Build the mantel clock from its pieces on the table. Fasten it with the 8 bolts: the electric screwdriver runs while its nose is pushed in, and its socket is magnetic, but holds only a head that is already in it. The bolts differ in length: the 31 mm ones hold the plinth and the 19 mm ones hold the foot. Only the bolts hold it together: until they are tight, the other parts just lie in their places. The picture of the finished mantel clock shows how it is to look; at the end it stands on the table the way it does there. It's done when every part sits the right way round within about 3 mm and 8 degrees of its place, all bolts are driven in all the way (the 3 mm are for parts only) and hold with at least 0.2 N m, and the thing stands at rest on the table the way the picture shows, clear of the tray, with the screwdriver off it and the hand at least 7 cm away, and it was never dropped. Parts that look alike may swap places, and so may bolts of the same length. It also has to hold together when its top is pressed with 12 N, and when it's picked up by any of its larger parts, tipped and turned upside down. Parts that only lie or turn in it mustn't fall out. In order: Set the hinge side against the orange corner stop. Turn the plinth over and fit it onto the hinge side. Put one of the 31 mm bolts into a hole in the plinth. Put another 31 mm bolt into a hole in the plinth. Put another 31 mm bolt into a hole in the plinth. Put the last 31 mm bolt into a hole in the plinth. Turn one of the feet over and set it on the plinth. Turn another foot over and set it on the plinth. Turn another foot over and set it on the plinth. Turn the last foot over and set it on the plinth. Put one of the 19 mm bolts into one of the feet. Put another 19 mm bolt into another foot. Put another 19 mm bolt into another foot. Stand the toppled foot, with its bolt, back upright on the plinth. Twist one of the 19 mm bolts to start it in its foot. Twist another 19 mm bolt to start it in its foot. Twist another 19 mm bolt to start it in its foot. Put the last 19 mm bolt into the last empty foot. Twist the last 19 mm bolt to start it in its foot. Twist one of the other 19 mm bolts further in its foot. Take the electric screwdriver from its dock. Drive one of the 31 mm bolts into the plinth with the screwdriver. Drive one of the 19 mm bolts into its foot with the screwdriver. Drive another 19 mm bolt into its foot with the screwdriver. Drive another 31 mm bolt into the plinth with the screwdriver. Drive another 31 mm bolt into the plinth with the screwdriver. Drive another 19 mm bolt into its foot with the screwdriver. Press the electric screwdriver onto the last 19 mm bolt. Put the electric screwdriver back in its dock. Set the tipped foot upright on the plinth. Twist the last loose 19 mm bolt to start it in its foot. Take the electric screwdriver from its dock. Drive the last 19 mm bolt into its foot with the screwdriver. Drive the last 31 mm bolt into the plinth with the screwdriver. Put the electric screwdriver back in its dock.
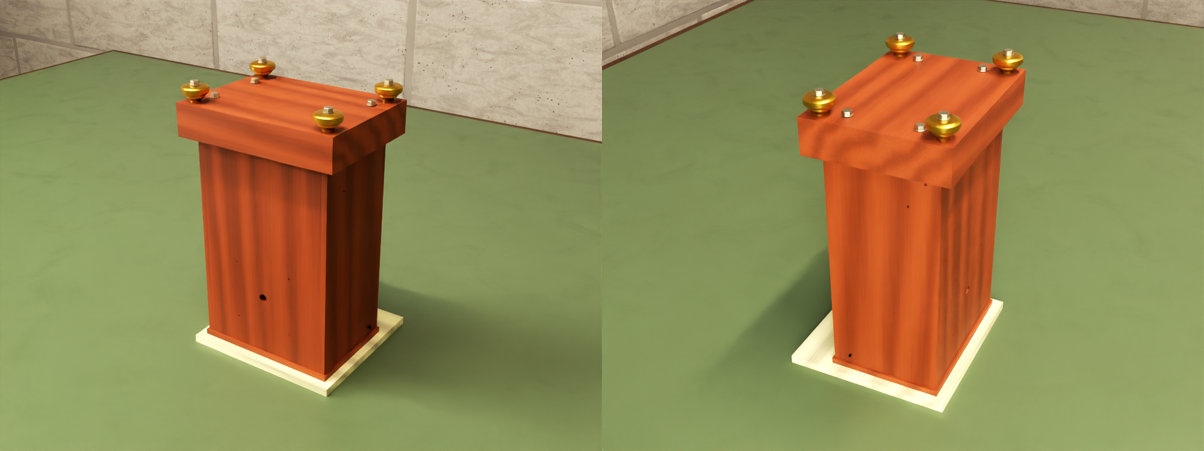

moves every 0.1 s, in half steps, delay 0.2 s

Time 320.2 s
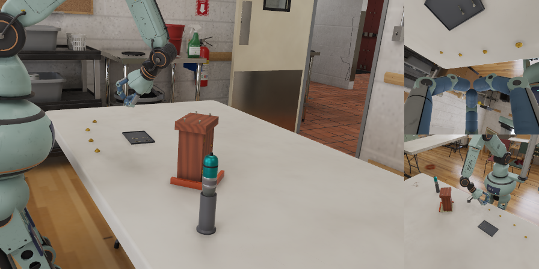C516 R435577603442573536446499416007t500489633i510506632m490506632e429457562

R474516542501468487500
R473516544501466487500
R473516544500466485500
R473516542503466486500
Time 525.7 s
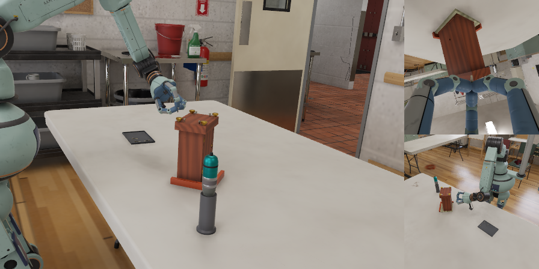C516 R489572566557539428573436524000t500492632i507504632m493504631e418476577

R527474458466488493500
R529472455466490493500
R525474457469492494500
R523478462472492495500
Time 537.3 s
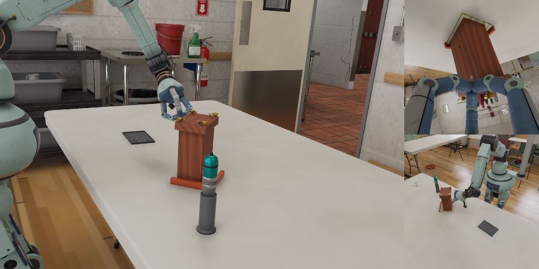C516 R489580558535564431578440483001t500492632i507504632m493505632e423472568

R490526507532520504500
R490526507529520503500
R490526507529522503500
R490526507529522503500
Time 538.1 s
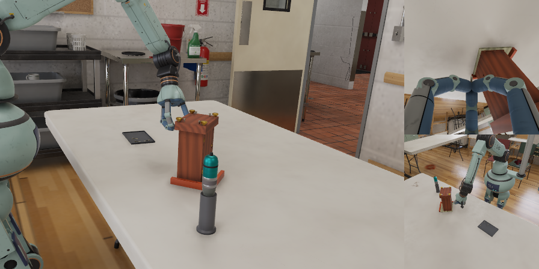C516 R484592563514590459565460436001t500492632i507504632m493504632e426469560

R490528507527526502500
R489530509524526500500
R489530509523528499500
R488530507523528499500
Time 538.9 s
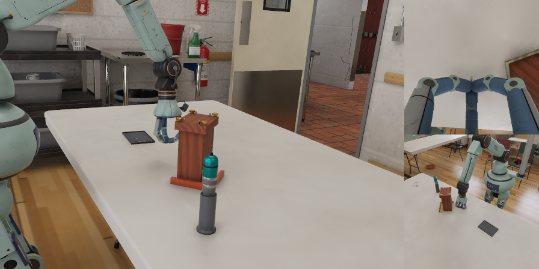C516 R479605567505599490531489405000t500492632i507504632m493504632e431471554

R489532509516530497500
R489532509516528497500
R488534507512524497500
R492534506507516497500
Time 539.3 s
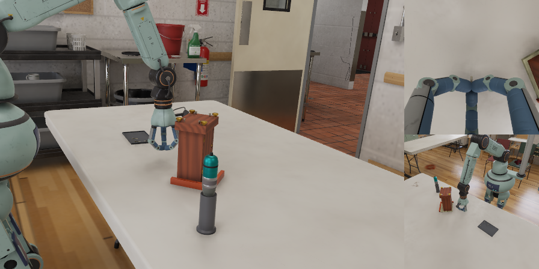C516 R476613569506600501508501400000t500492632i507504632m493504632e433474553

R495534504506508498500
R498530501
R500520500
R501510502
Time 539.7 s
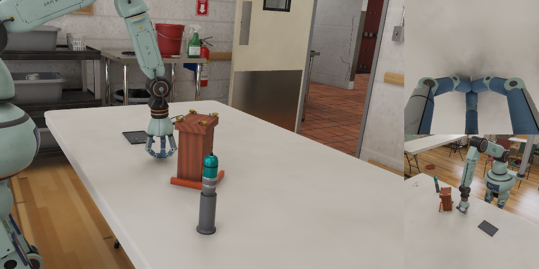C516 R475620570508600505500505400000t500492632i507504632m493504632e436479553

R500504500
R500502500
hold
hold
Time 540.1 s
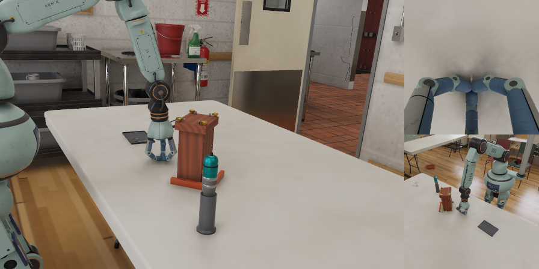C516 R475621570508600505500505400000t500492632i507504632m493504631e436480554

hold
Ri499500500
Rt500501500i499500500m501500500
Rt500498500i502501500m498501500
Rt500497500
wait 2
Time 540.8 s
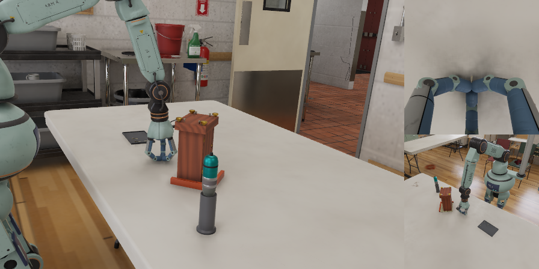C516 R475621570508600505500505400003t500490632i508505632m492505631e436480554

Rt500499500i502501500
Rm499500501
Rt500496500i505503500m496502501
R500498500
R500494500
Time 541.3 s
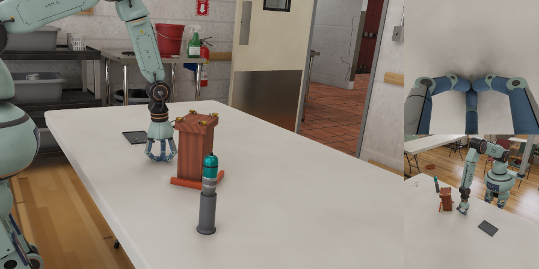C516 R475621570508600505500505400007t500488632i510506632m490505632e436480554

R500490500
R500488500
R500486500
R499484498
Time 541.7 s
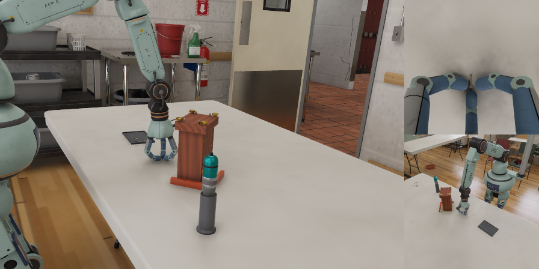C516 R475620570508600505500505400014t500485632i514508632m487507632e435478553

R499482498
R500486500
R500494500
hold
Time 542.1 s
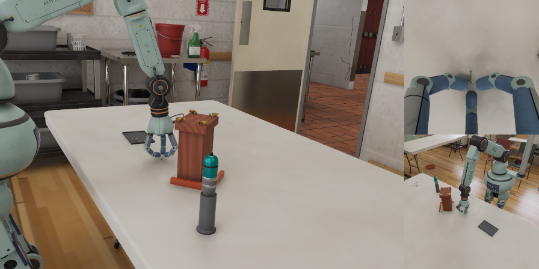C516 R475616570508600505500505400015t500485632i514508632m487507632e434475553

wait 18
R500502500
R498514501
R499526503
R499526503
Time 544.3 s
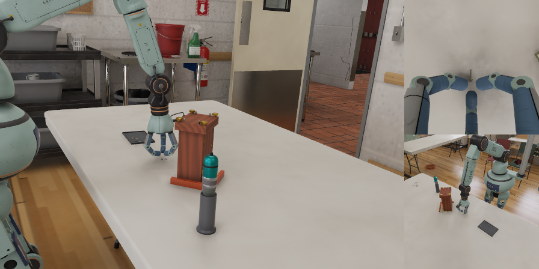C516 R475616570508600505500505400015t500485632i514508632m487507632e435476553

R500520500501502502500
hold
R500504500500500500500
hold
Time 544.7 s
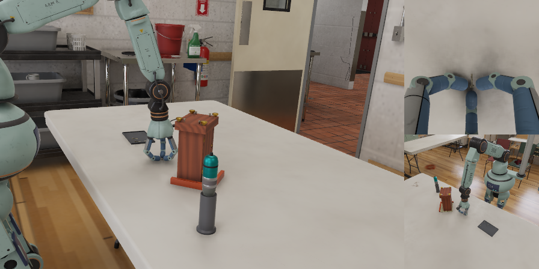C516 R475621570507600505499505400014t500485632i514508632m487507632e436480554

Rm499501501
R500502500
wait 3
Rm498501502
Rt500504500i496498500m503498501
hold
Rt500504500i496498500m503498501
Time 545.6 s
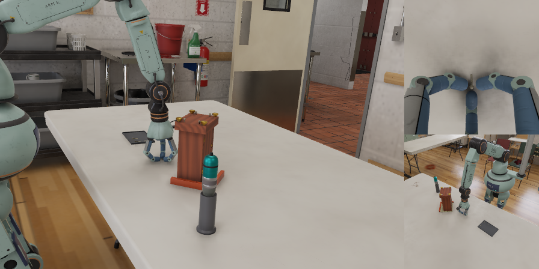C516 R475621570507600505500505400013t500486632i513508632m488507632e436480554

Rt500504500i496497500m504498500
Rt500504500i496497500
Rt500504501i496497500m504498501
R500500500t500499500i499500499m500500501
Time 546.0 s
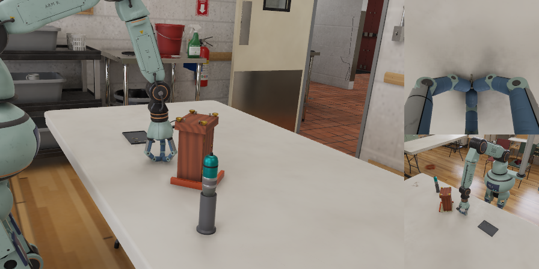C516 R475621570507600505500505400003t500491632i508505633m492505632e436480554

Rt500501498i497499497m502499498
Rt500502497i496498496m504498496
hold
Rt500503499i496498498
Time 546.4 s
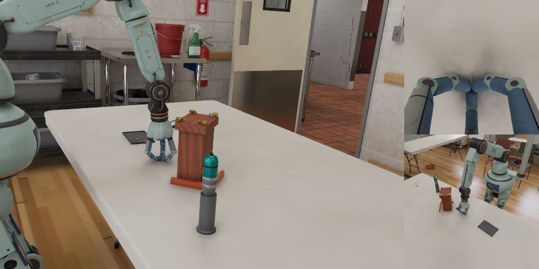C516 R475621570507600505500505400001t500491632i507504632m493504632e436480554

hold
Ri496497497m504497497
Rt500504498i495497497m505497497
Rt500504497i494496496m506496496
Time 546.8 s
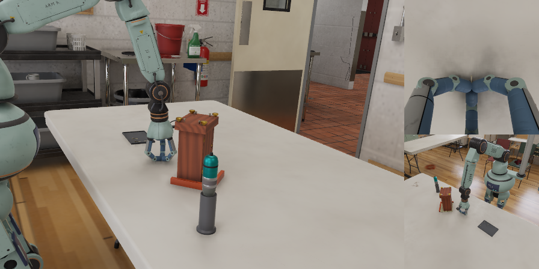C516 R474621570508600505500505400001t500492632i507504632m493504631e436480554

hold
hold
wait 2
R500498500
R500494500
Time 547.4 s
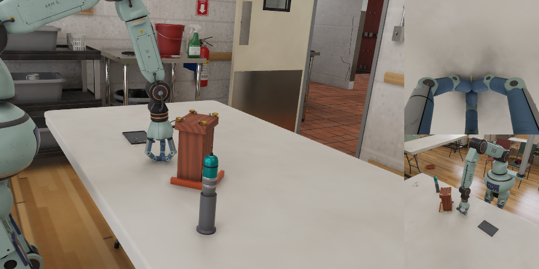C516 R474621570508600505500505400001t500492632i507504632m493504631e436480554

R500488500
R500484500
R500482500
R500484500
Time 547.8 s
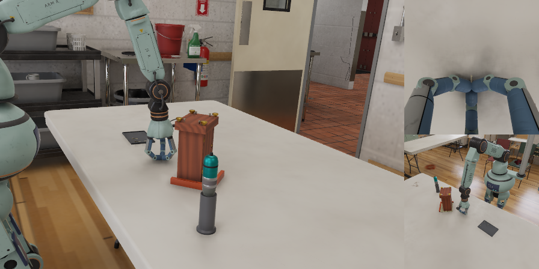C516 R475619570508600505500505400001t500491632i507504632m493504632e435478553

R500490500
hold
hold
hold
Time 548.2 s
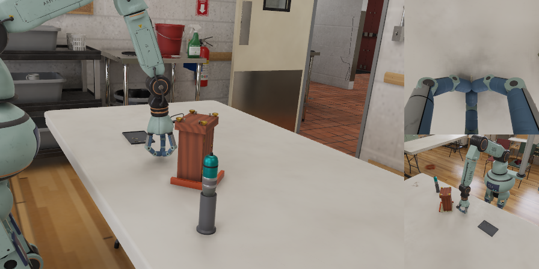C516 R475617570508600505500505400001t500491632i507504632m493504632e434476553

hold
Rt500505497
hold
hold
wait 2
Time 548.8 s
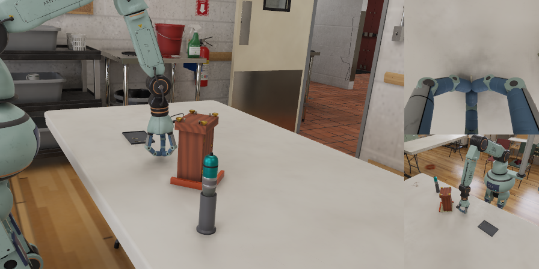C516 R475617570508600505500505400000t500492632i507504632m493504632e434476553

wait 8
Rm505496496
hold
hold
Rt500505496
hold
hold
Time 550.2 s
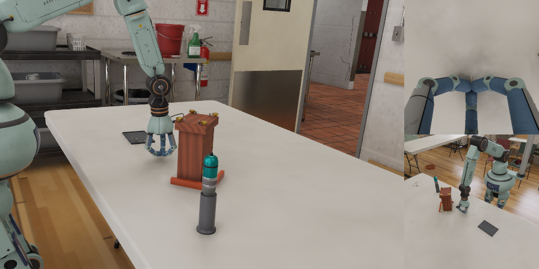C516 R475617570508600505500505400001t500492632i507504632m493504632e434476553

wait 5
Ri495496496
R502494499498498501500
R504480498496492502500
R505470496494484501500
R508468492490478502500
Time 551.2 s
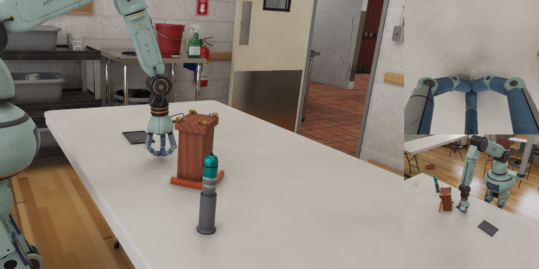C516 R475616570507600504501504400001t500492632i507504632m493503632e434475553

R511470491486472504500
R512470493484468503500
R513468494481468502500
R512468493480470500500
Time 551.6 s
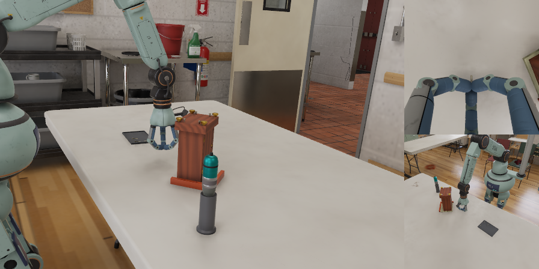C516 R477609568505600497520496402001t500492632i507504632m493503632e432471553

R512468493478472501500i494497496
R512468493478472501500
R512470493477472501500
R512470493476472500500
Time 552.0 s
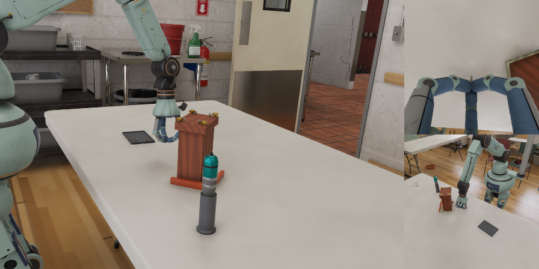C516 R479601566507598483542482411000t500492632i507504632m493503632e429469555

R512470493476472500500
R511470491476474500500
R510474493475474498500
R510474493473474498500m506497496
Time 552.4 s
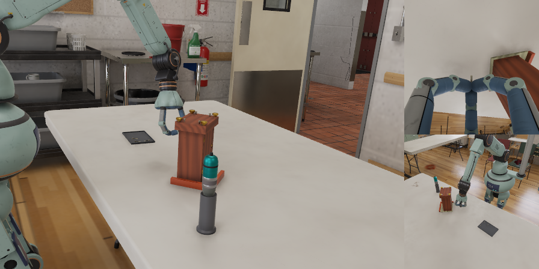C516 R482594564512594468559468426000t500492632i507504632m493503632e426468558

R510472493473476498500
R508474494472476497500
R508476494471478497500
R508474494471478497500
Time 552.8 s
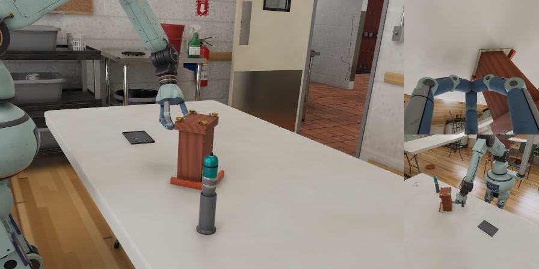C516 R485588562520586454571454447000t500492632i507504633m493504632e424467562

R508474494470478496500
R508474494470478496500
R508476494471480497500
R508476494470480496500
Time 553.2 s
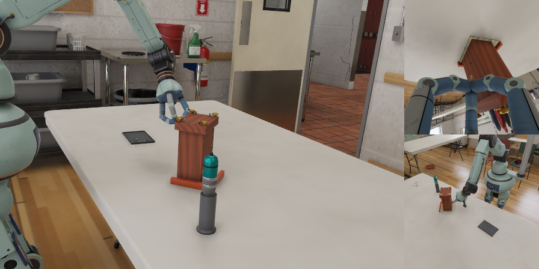C516 R487582560532574440577443471000t500492632i507504633m493504632e422469566

R508474494470480496500
R508474492470480496500
R509474492469480494500
R511476491469480494500
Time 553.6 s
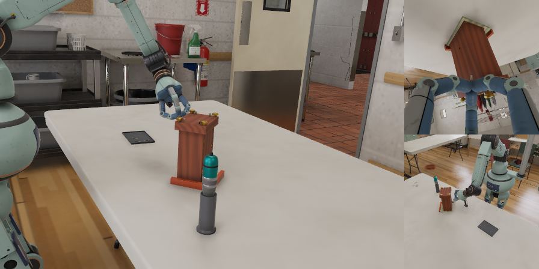C516 R489576558543558431579438497000t500492632i507504633m493504632e421470569

R511476491469482494500
R511476491469482494500
R510476489469482494500
R512476488469482494500
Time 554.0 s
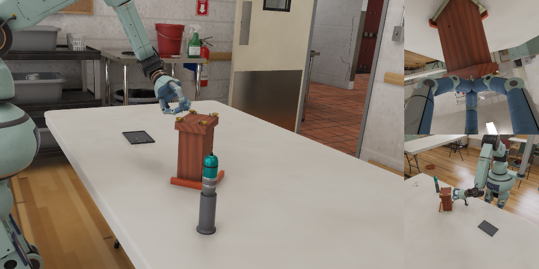C516 R492570556556539427574437523000t500492632i507504633m493504632e421472571

R514480487469482494500
R516484482468484492500
R516486482470486491500
R515488485475488491500
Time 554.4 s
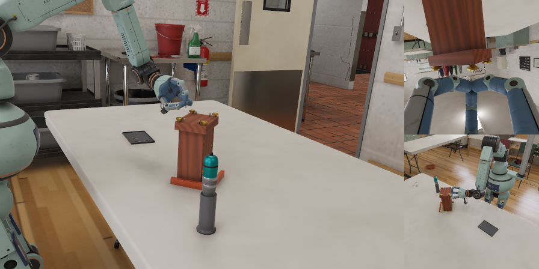C516 R495564553567520428567443547000t500492632i507504633m493504632e423476572

R514494487480490493500
R512502493485492496500m505497497
R507508497492494497500
hold
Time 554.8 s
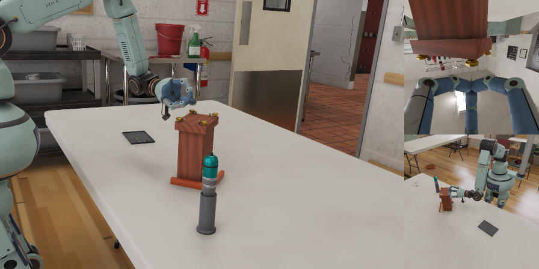C516 R499562550574504432560449562000t500492632i507504633m493504632e426480571

R499502498
hold
hold
hold
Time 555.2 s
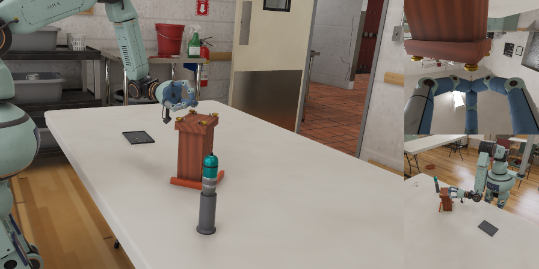C516 R499563550575501434558450564000t500492632i507504633m493504632e427481571

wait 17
Rt500504497
R502500499t500503498i495498496m504498497
R504500498t500502498i496498497m503499498
Ri497498497
Rt500502499i497499498m502499499
Rt500501499
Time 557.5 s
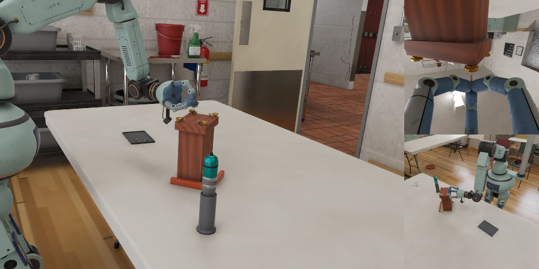C516 R500563550575501434558450564000t500492632i507504633m493504632e427481571

Ri498499498
hold
Rm501500499
hold
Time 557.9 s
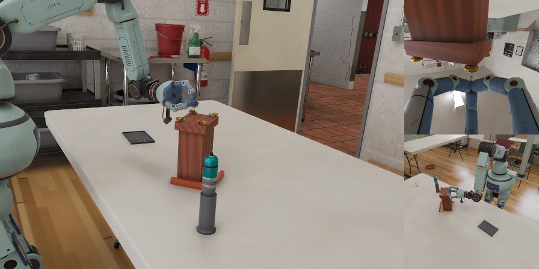C516 R500563550575501434558450564001t500491632i507504632m493504632e427481571

Ri498499499
hold
hold
hold
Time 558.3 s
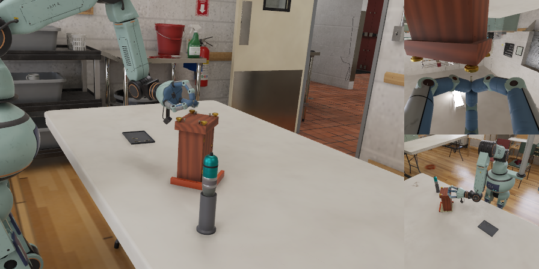C516 R500563550575501434558450564001t500491632i507504632m493504632e427481571

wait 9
Rm501499500
hold
R491494510502502499500
R481486521504504500500m501499499
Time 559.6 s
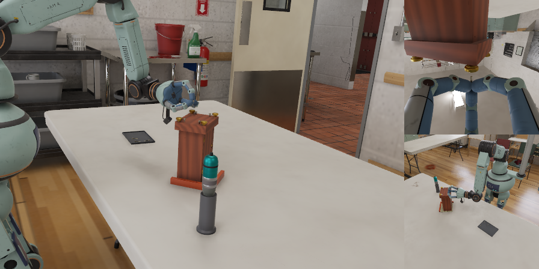C516 R500563550575501434558450564001t500491632i507504632m493504632e427481571

R483492527513508501500t500501500
R492508527524512500500
R497518528529516503500
R498520527532516504500
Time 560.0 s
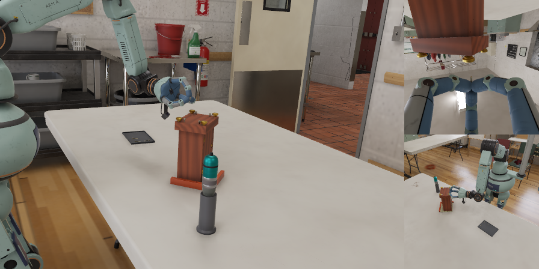C516 R497562555571509430561444555001t500491632i507504632m493504632e423479574

R500520524534516503500
R500522520531518502500
R500524515531518502500
R502526514532518504500
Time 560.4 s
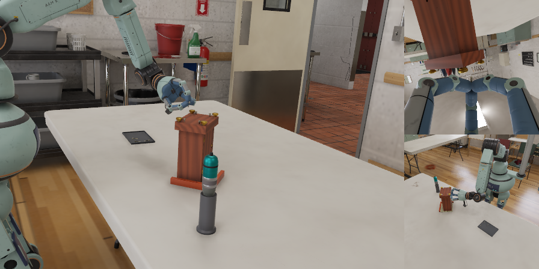C516 R496567560561527426568434532001t500491632i507504632m493504632e422478575

R503526512532518504500
R500526511532518504500
R501526513532520504500
R502526514532520504500
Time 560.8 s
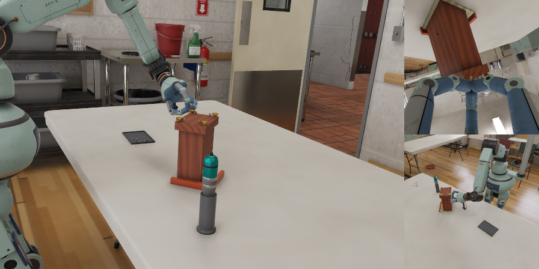C516 R496574563550546427572431506001t500492632i507504632m493504632e423478573

R499528513532518504500
R498528512531518502500
R500528511531520502500
R500528511532522504500i498500499
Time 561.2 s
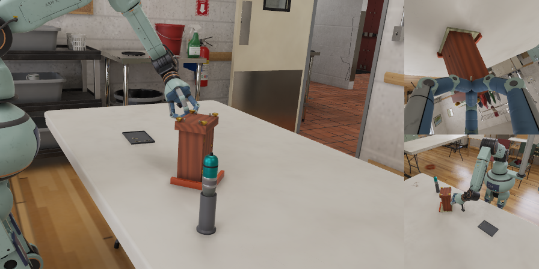C516 R496581566539564433572434478001t500492632i507504632m493504632e425477571

R500526511531522502500
R500526511529520503500t500501499i498499499m502499499
R498526512529520503500
R498528512529522503500
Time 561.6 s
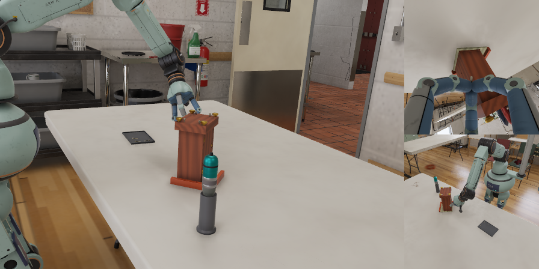C516 R495587569527579444567443452001t500492632i507504632m493504632e427478568

R500528511529524503500
R500528511529524501500
R500530511529524501500
R498532512529524501500
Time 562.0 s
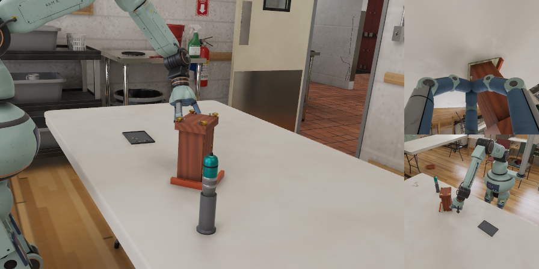C516 R495594572518589459557456430000t500491632i507504632m493504632e430478564

R500532511527524502500
R500530511527526502500
R500530511527526502500
R498530512526526500500
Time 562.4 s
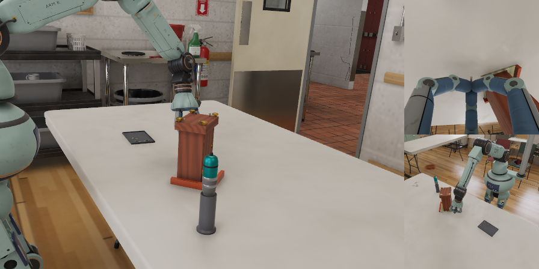C516 R495601575511596475542473413000t500491632i507504632m493504632e433480561

R498532512524528500500
R500532511524528500500
R500532511522528499500
R498534512522528499500
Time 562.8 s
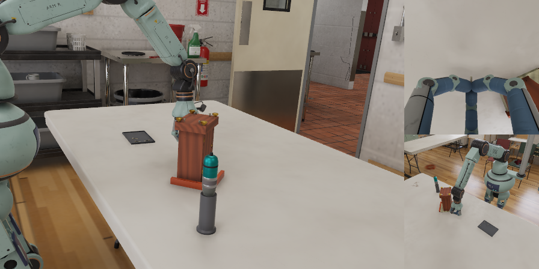C516 R495608578507599491522490403000t500492632i507504632m493504632e436483558

R498534512517524499500
R499534509513520499500
R501534506511512500500i499499499
R499534503506506499500
